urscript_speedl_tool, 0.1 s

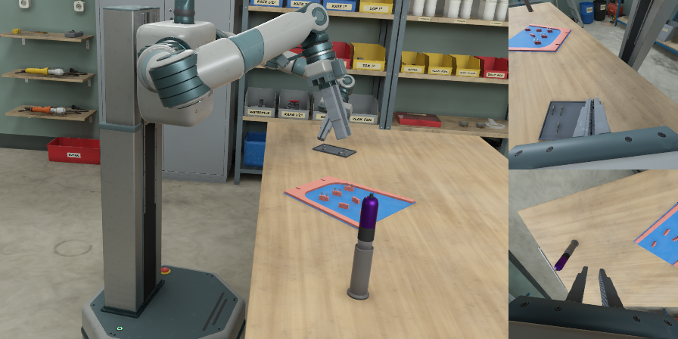R 220 319 1213, 36 90 -22, 40 6 91, 27. L 301 579 2115, -39 71 -59, -88 -9 47, 6. Base. Camera 632, 2 33 94, 100 -6 0

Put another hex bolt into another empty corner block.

speedl(in_tool([0.000, 0.000, 0.000, 0.00, 0.00, 0.00]), a=5) # right
rq_move(201) # right
speedl(in_tool([0.137, -0.100, 0.060, 0.02, -0.05, 0.94]), a=5) # left
rq_move(255) # left
set_base([0.000, 0.000, 0.00])
